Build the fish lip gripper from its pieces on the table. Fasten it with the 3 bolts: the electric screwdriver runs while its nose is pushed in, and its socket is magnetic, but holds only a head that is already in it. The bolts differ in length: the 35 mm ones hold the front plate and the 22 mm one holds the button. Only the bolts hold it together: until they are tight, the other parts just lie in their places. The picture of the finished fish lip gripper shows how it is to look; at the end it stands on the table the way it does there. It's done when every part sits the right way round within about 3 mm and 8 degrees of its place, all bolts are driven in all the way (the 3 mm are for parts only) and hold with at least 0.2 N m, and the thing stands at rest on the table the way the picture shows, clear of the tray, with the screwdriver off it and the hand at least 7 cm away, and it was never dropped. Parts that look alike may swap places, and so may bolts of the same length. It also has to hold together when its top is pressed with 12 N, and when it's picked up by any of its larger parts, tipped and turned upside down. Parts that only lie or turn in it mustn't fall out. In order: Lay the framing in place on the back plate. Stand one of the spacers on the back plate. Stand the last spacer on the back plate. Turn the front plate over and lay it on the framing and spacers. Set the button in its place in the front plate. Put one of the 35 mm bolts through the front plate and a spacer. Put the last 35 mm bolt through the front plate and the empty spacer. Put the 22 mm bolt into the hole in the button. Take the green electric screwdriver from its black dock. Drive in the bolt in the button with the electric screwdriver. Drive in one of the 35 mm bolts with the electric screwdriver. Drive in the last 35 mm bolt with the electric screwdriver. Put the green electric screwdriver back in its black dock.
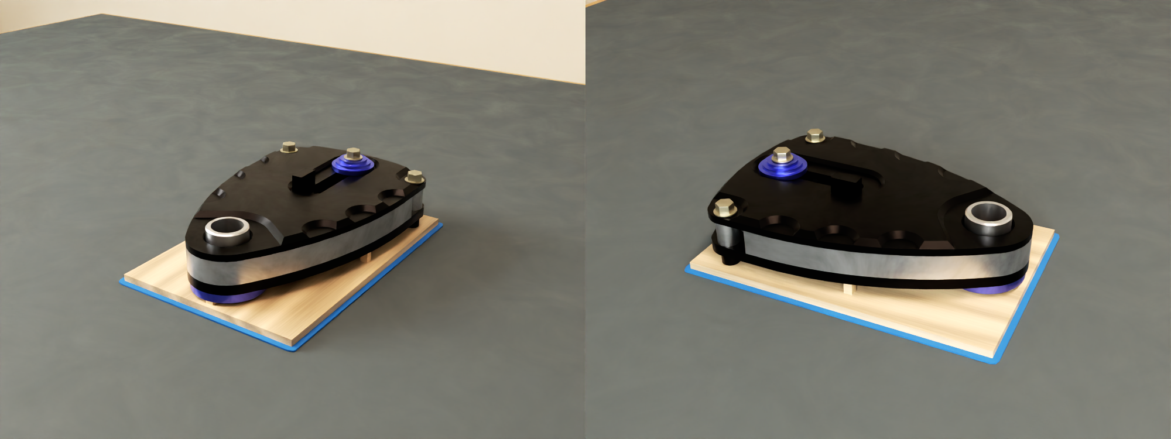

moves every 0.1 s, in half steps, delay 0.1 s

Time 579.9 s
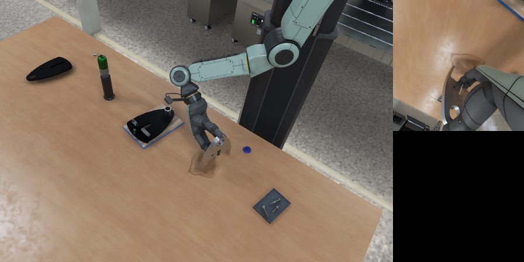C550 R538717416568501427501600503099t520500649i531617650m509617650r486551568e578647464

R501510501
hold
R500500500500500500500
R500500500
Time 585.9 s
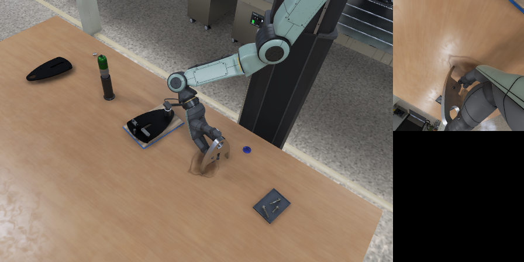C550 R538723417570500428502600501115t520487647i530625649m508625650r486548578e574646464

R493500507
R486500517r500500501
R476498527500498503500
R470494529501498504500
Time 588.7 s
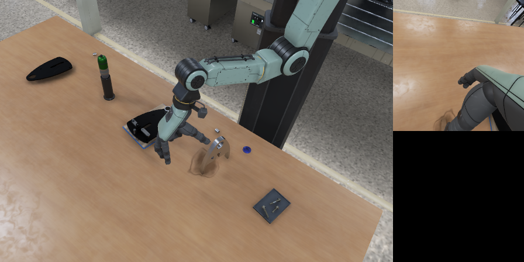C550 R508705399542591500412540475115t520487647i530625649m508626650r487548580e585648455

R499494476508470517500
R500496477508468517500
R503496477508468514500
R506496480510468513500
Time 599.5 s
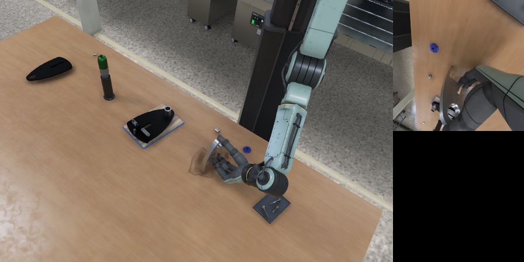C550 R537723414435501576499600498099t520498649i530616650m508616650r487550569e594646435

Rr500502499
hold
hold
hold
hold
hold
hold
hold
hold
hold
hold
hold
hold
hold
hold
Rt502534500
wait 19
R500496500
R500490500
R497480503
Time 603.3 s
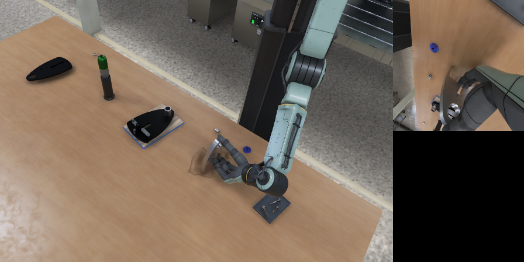C550 R537723414435501576499600498099t520499649i530616650m508617650r487552568e594646435

R493472504497502500500
R487472510490508501500
R481476518483512503500
R474482525479516504500
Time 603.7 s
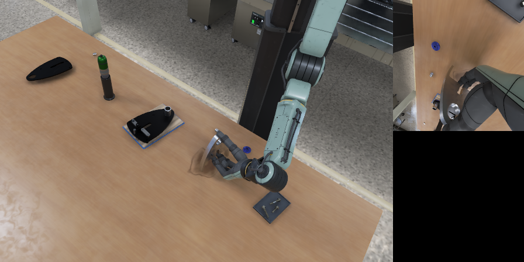C550 R535718416438505578499600492099t520499649i531616650m508617650r487552568e595648442

R469490528475518503500
R466494531473518501500
R464494532472520503500
R466494534473520504500
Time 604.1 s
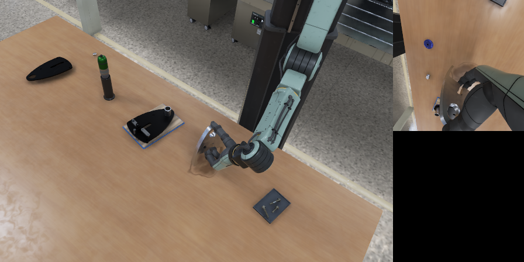C550 R529717422449521583495596473099t520499649i531616650m508617650r487552568e596649451

R469496531473518504500
R469498531473518504500
R466498534472518503500
R466496534472518503500t501534500
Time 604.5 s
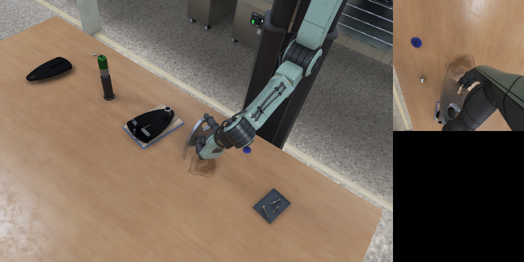C550 R522717429461539584488588454099t520499649i531616650m508617650r487552568e598650458

R469496534473518504500
R467498532473520504500
R466500534472520503500
R466500534472518503500
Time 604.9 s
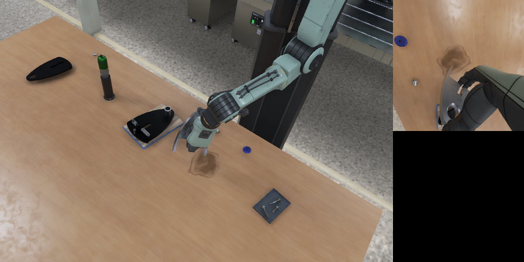C550 R516718436472554579479577440099t520499649i531616650m508617650r487552568e599650461

R466498534473518504500
R466500534473520504500
R466502534470520504500
R467502535472518503500
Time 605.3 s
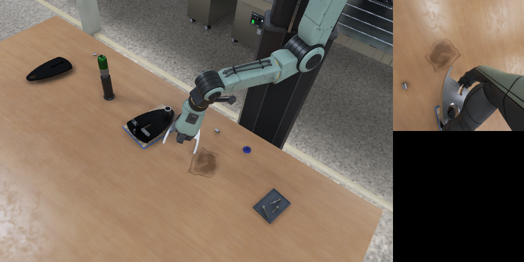C550 R509719443482570569468562428099t520499649i531616650m509617650r487552568e600650462

R469502536473518504500
R467504535473520504500m499483500
R467504535472520503500
R467504535472518503500
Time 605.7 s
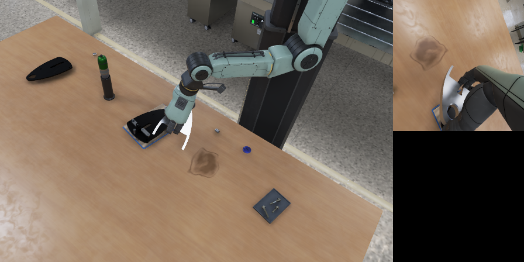C550 R501721450491585552454543422099t520499649i531616650m508617650r487552568e598650463

R469504536472518503500
R469506536472520503500
R466508536470520504500
R467508538470520504500
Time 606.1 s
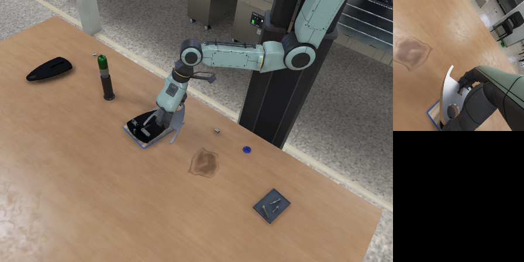C550 R493723457496595532442524422099t520499649i530616650m508617650r487552568e593650465

R470508538473520504500t500533499
R470510535475518503500
R473516535475518503500
R477518528480514503500
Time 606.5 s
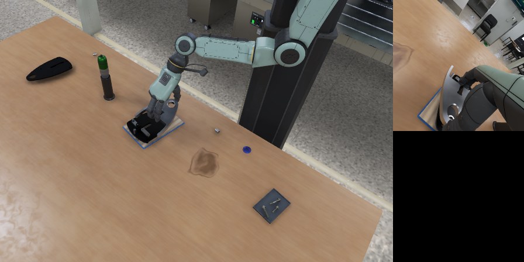C550 R486726464497599512431506428099t520499649i530616650m508616650r487552568e586649468

R486518520487510501500
R493514510493506501500
R499510504
R500504500
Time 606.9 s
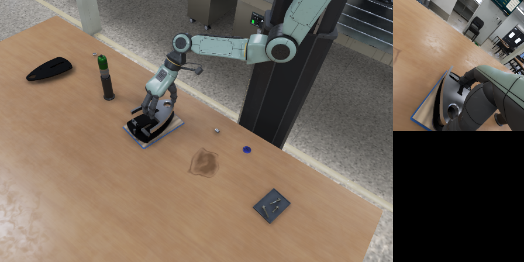C550 R483730468497600503426500433099t519499649i530616650m508616650r487552568e583648470

hold
Rt501534500
hold
hold
R500498500499500501500
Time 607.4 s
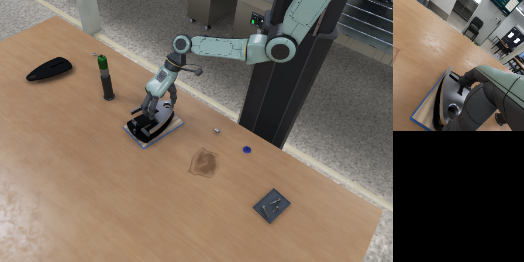C550 R483731468497600503426500433099t519499649i530616650m508616650r487552568e583648470

hold
hold
Rt502534500i499482501
hold
hold
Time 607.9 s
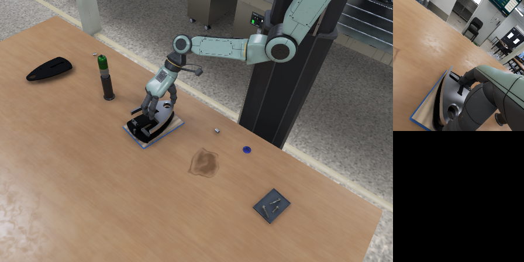C550 R483731468496600502426499433099t519498649i530616650m508616650r487552568e583648470

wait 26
Rt502535500
hold
hold
hold
hold
hold
hold
hold
hold
hold
hold
hold
R501498501
R503500503
R503502503
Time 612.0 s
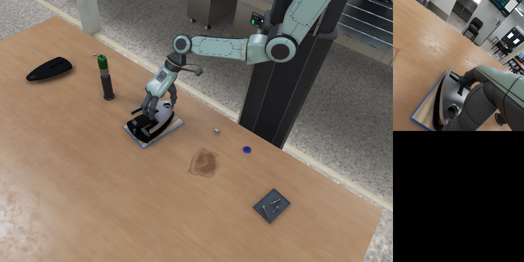C550 R483731468496600503426499433099t520498649i530616650m508616650r487552568e583648470

R503504506497500500500
R501504507
R501506504
R501508501
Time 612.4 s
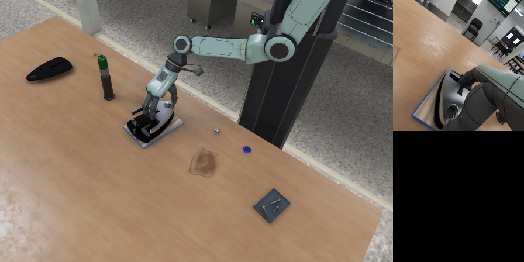C550 R484733469497600501426498433099t520498649i530616650m508616650r487552568e582648471

R500508500
R500508500
R501508501
R501510501
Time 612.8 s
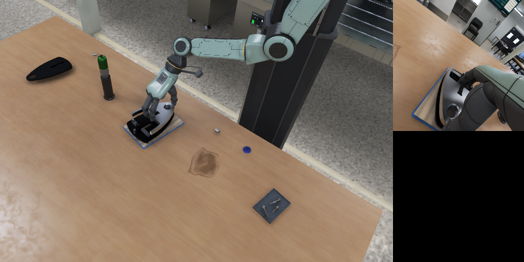C550 R484735469497600501426498433099t520498649i530616650m508616650r487552568e582648471

R500508500
R500508500
R500506500
R500506500
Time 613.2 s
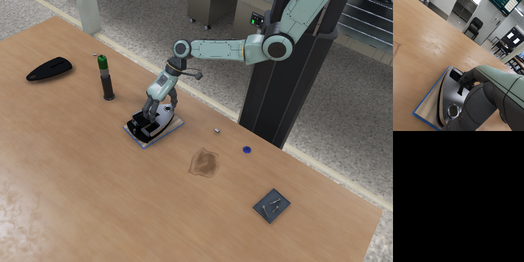C550 R484738469497600501426498433099t520498649i530616650m508616650r487552568e581648471

R500508500t501535500
R500508500
R500506500
R499504499m500484499
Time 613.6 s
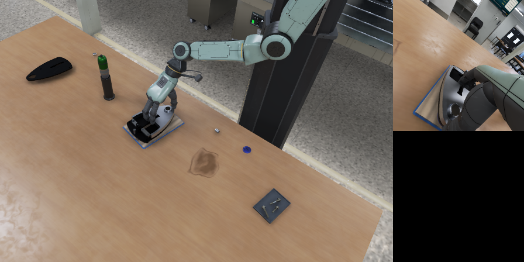C550 R484740469496600501426498433099t520498649i530616650m508616650r487552568e580647472

hold
R499502499
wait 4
R500504500t500527501i499488501m500489500
Rt500509501i500496501m500496500
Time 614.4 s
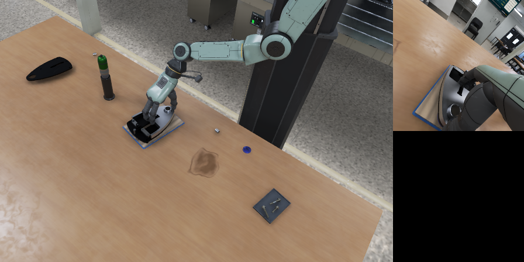C550 R483740469496600501426498433099t520497649i530615650m508615650r487552568e579647472

Rt500499500i500501500m500501500
hold
Ri500501500m500501500
Rt500500501m500501500
Rt500498500i500503500m500504500
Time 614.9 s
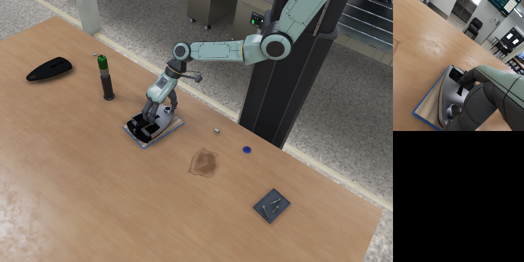C550 R483740469496600501426498433104t520494649i531617650m508617649r487552568e579647472

Rt500495499i500505500m500508500r500499503
Rt499494499i500502501m500509501r500499506
Rt499497499i500501500m500508500r500499506
Ri500502500r500499506
